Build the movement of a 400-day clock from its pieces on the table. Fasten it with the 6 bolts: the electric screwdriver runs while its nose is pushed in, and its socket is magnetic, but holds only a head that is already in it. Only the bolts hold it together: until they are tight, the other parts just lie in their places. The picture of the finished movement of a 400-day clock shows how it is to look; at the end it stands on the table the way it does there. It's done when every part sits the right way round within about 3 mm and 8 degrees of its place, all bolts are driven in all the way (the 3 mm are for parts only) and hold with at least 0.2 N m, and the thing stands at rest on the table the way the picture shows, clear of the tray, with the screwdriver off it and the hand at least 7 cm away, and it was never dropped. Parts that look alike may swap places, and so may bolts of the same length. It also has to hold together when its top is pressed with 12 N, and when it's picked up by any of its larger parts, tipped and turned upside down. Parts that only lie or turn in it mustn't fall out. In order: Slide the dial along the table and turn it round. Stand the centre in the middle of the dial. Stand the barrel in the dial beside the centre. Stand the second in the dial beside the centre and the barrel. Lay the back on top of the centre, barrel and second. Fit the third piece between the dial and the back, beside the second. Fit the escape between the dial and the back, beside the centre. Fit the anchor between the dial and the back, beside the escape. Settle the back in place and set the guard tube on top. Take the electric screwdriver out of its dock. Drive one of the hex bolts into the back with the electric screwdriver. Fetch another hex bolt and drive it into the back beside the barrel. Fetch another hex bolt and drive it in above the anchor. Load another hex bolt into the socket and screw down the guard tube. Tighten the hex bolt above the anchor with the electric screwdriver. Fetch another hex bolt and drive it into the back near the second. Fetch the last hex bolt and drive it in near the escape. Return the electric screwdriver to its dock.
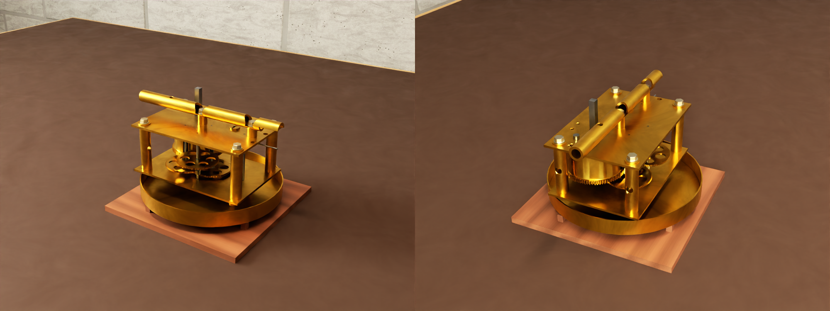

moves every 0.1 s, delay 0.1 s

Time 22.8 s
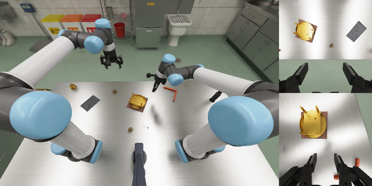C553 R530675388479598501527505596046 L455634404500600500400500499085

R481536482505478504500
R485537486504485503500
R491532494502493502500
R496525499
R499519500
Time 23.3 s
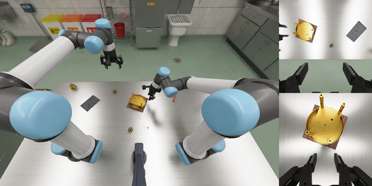C553 R522693381474597500499499600046 L455634404500600500400500499085

R499512500
hold
R500501499
hold
hold
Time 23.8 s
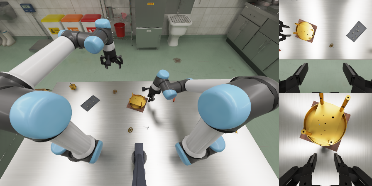C553 R522697381474597500499499600046 L455634404500600500400500499085

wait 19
R500502500
R498510500
R496517500499501500500
R495520499
R496519498500501500500
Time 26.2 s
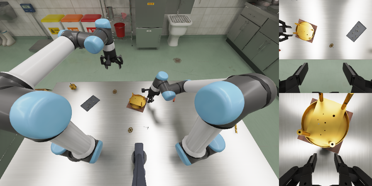C553 R521702381474597500500500600046 L455634404500600500400500499085

R497516498
R496511499
R492506500500501500500
R487502500
R484500501
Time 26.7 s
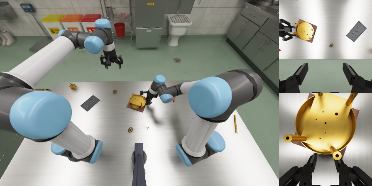C553 R518709380474597500501500600046 L455634404500600500400500499085

R480499501
R478500501
R479501500
R483500500
R487499500
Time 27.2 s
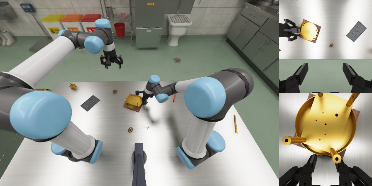C553 R509709381475597500501500600046 L455634404500600500400500499085

hold
hold
R499500500
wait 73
R499500500
hold
hold
hold
hold
hold
hold
hold
hold
hold
hold
hold
R500498500 L498500501500500500460
R503490500 L491503505500498500460
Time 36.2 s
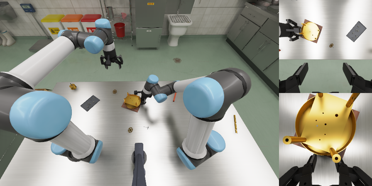C553 R506708381475597500501500600046 L455634404500600500400500499085

R507479499 L481507510500495500460
R511467499 L470511516500493500463
R513459500500501500505 L462513519500491500500
R509458500499506498500 L457514518500490500500
R504461499498512496500 L454514516500489500500
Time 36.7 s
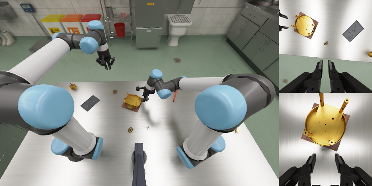C553 R511693381474597501503500600051 L440639412501600500401501487014

R496473497496519495497 L453514514500489500500
R489483496496524494500 L453515513500489501500
R485490495496527492500 L452515510500490501500
R484493496496527492500 L453514508500490501500
R484494496497527493500 L452514506500490501500
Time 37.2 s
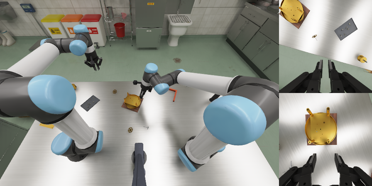C553 R507682379486599503543503590048 L414647419501600499405501468014

R484494496497526494500 L452516504500490500500
R484495496497526494500 L452515501501489500500
R484498497497525493500 L451515498500489501500
R489508498498517495500 L453513497500490501500
R494517498499510498500 L451514495500490501500
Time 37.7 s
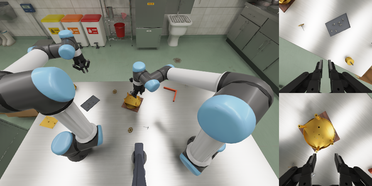C553 R498680377499600502580500560048 L388655420501600499414500449014

R498519499 L453514493500490501500
R499515499 L453515492500489500500
R500508500 L454515490500489500500
L453515488500490501500
R500500500500500500500 L454515485500490501500
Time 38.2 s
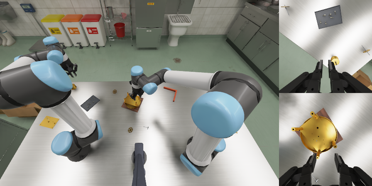C553 R497687376500600501583500556048 L362663415502600499426501433014

L456515483500489501500
L456515481500489501500
L457515479500490500500
L456514477500489500500
L458513475500489501500
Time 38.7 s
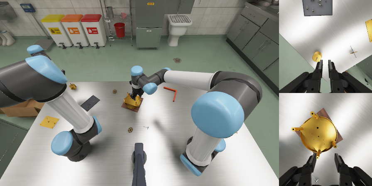C553 R497687376500600501583500556048 L337671405502600500440501420014

L461514473500489501500
L463515472499489501500
L464514470499490500500
L464513468500490500500
L466514468500489501500
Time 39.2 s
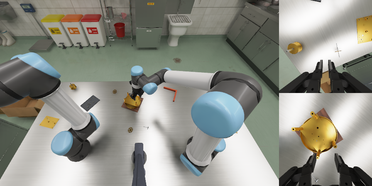C553 R497687376500600501583500556048 L316679390502600500458501409014

L470516472500490501500
L481520480499494500500
L491522490499497500500
L497520497
R500500500 L500515499500500501500
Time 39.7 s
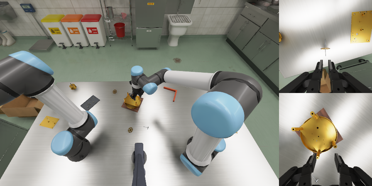C553 R497687376500600501583500556048 L305689379503600500470500405014

L500508500
hold
hold
hold
hold
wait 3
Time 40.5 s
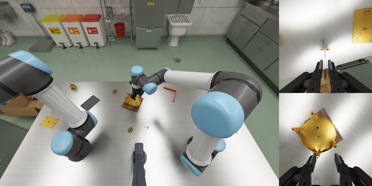C553 R497687376500600501583500556048 L305692379502600500469500405014

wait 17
R500506501
R500513501
R501519500499501500500
R501519500
R500518500500501500500
R500515500
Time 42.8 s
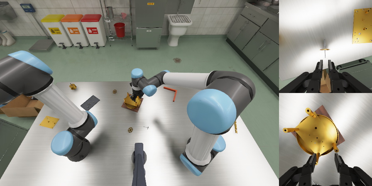C553 R497694376500600500583500555048 L305692379502600500469500405014

R500509500500494500500
R500503501500487500500
R501500504500483500500
R502500506501482500500
R502500507500482500500
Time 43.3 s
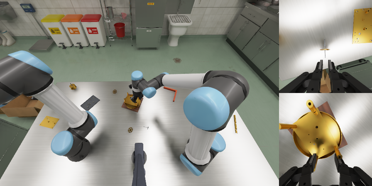C553 R498698377500600500574500567048 L305692379502600500469500405014

R502501508500482500500
R500501508500482500500
R499501507500482500500
R500501507500481500500
R500501507500482500500
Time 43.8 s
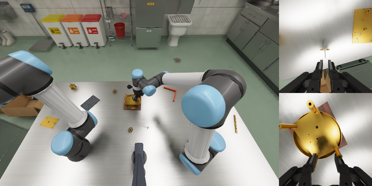C553 R498698381500600500550500587048 L305692379502600500469500405014

R499501507500482500500
R499501507500482500500
R498501507500482500500
R498500507500481500500
R497500507500481500500
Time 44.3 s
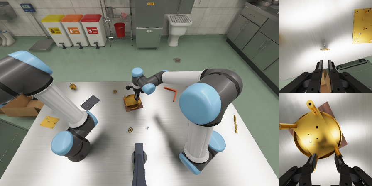C553 R498698385500600500520500598048 L305692379502600500469500405014

R497500507500482500500
R496500506500482500500
R496500505500482500500
R495500505500483500500
R495500506500482500500
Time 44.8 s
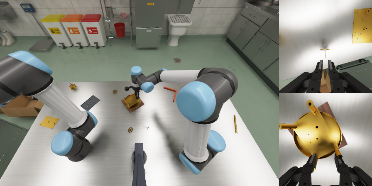C553 R496698389500600500486500599048 L305692379502600500469500405014

R494500505500482500500
R494500505500482500500
R494500504500482500500
R495500504500483500500
R494500503500482500500
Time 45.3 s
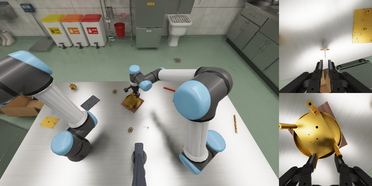C553 R493698391500600500455500590048 L305692379502600500469500405014

R494500503500482500500
R493500503500482500500
R493500503500483500500
R493500502500483500500
R492500502500482500500
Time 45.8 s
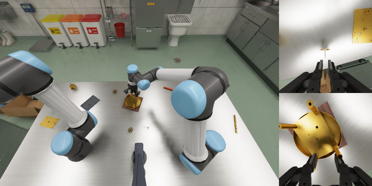C553 R489698393500600500430500571048 L305692379502600500469500405014

R492500501500482500500
R492500500500482500500
R492500500500482500500
R493500499500482500500
R493500498500482500500
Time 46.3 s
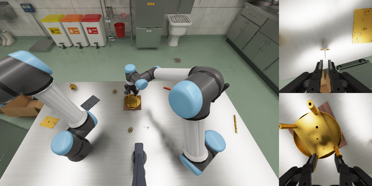C553 R485698394500600500411500545048 L305692379502600500469500405014

R493500498500482500500
R493500498500482500500
R493500498500482500500
R493500497500483500500
R493500497500482500500
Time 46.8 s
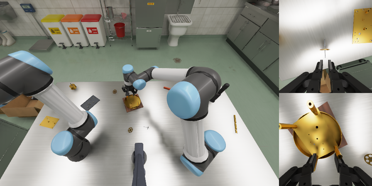C553 R481698393500600500401500514048 L305692379502600500469500405014

R493500497500482500500
R494500496500483500500
R497500497500489500500
R499500499500496500500
R500500500500504500500
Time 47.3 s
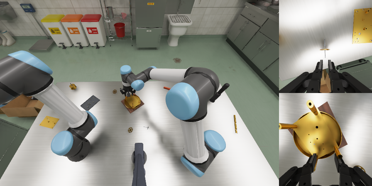C553 R478698391500600500401500486048 L305692379502600500469500405014

R500500500500510500500
R500500500500509500500
hold
hold
hold
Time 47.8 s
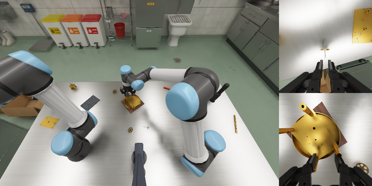C553 R478698391500600500400500496048 L305692379502600500469500405014

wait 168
L500502500
L501510500500498500500
L502518500500497500500
L501521500501497501500
L501521500501497501500
L501518500
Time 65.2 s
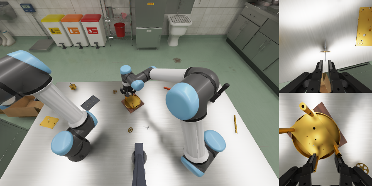C553 R478698391500600500400500496048 L305698379501600500473501404014

L500514500
L500511500
L500508500
L500506500
L500505500
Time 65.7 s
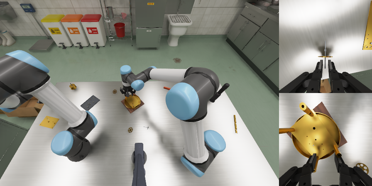C553 R478698391500600500400500496048 L305706379501600501474501403014

hold
hold
hold
hold
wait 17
L500500500500500500486
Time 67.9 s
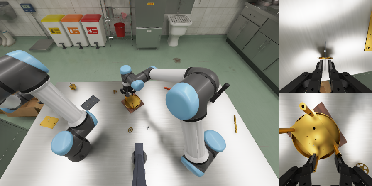C553 R478698391500600500400500496048 L305707379501600501474501403014

hold
hold
hold
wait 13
R500494500 L500494500
R500483500 L500483501
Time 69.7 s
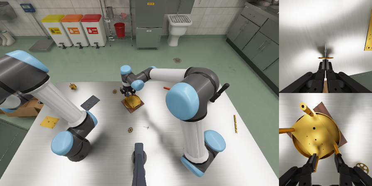C553 R478698391500600500400500496048 L305707378501600501474501403001

R500470501501501501500 L507475506501501499500
R499462501502504502466 L518475513502502497500
R497468502503510505500 L531483520503503495500
R496484503506518509500 L540494525504505493500
R497496503507523512500 L545500526504506492500
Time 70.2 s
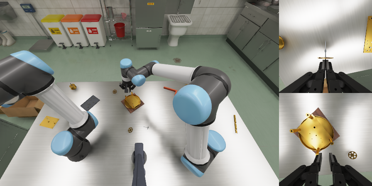C553 R477683392495600504400494507012 L315697385506600504471506404001

R498499502507524513500 L545499525505505492500
R499500500506524514500 L546499522505505491500
R500500499505524516500 L548500521504505491500
R502497497504523517500 L549500519504505491500
R503495495503522517500 L548500518504505491500
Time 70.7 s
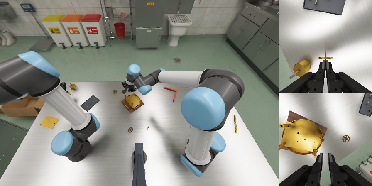C553 R477682392475594522418467547014 L341697398521597510463517409001

R504493494503522518500 L549499516504505491500
R505493493502521519500 L550498513503505490500
R506491490501520519500 L550497510503505490500
R508489488500520520500 L551497509503505490500
R509487486499519521500 L551496507502504490500
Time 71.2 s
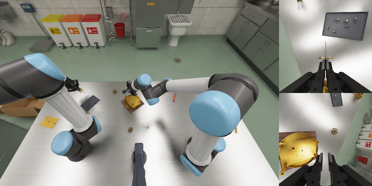C553 R479678388458582538454445569014 L365696404536592512459527413001

R511487484498518522500 L552495506502504490500
R512485482498516522500 L551494505502504490500
R513483480497515523500 L551494503501504490500
R514481477497514524500 L551494502501504490500
R515480475496514525500 L553493500501505490500
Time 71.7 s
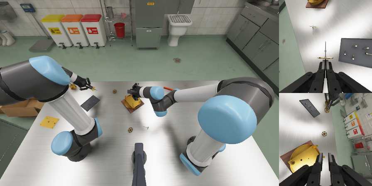C553 R486668377441561553509439579014 L396693407554584511458538418001

R509487483496510520500 L551493497500505490500
R498497496497506513500 L550492494500504489500
R491505505499503506500 L549491491499504489500
R489507508 L549490490499504489500
R492506506500500501500 L549489490499504489500
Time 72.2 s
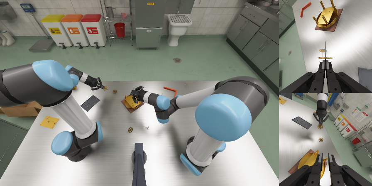C553 R488665372435547560535449578014 L423688404568573505458545421001

L548488489499504489500
L548488487498504490500
L547488484497504490500
L546488483497503489500
L545488481497503489500
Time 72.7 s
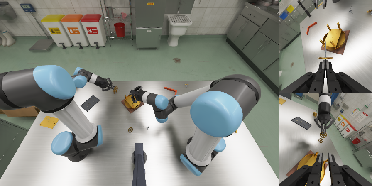C553 R486666374435546560536449578014 L450682397580559497461549422001

L539489482497503491500
L531490485498503493500
L523493489498502494500
L516495492498501495500
L509497496
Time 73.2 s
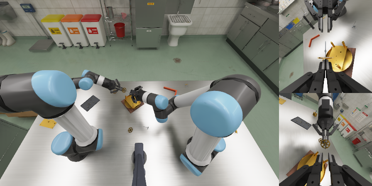C553 R486666374434546560535449578014 L467677389587548491464550421001

hold
L501500500
hold
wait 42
R497501503501499499500
R491503507502499497500
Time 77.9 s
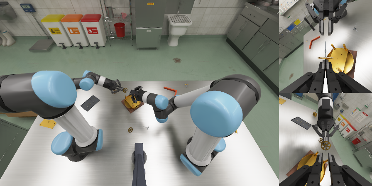C553 R486666374434546560535449579014 L469676388588547491465550421001

R487506510502499497500
R488507511501499498500
R490507510501499499500
R492506507
R494504504500500500500
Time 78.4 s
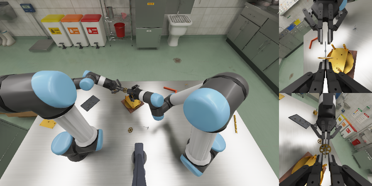C553 R481669379435548560532446578014 L469676388588547491465550421001

R496503503
R498502502
R499501501
hold
hold
